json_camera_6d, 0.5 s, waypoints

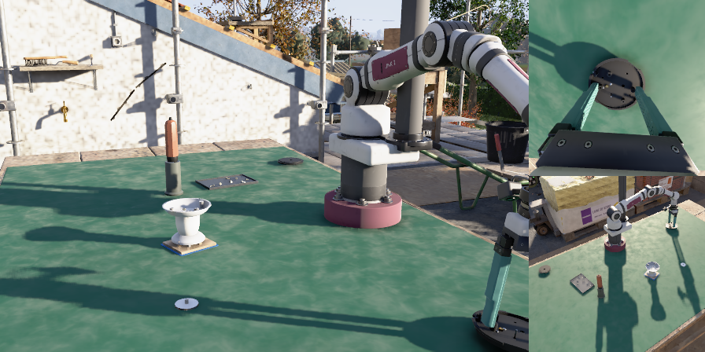R 333 187 728, -14 96 22, 99 11 11, 70. Camera 391, -1 -97 -24
{"arm": {"position": [0.333, 0.187, 0.728], "rotation": [-0.083, -0.237, 0.968, 0.987, 0.114, 0.112], "gripper": 0.070}}

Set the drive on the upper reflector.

{"arm": {"position": [0.315, 0.154, 0.732], "rotation": [0.015, -0.227, 0.974, 0.991, 0.131, 0.015], "gripper": 0.060}}
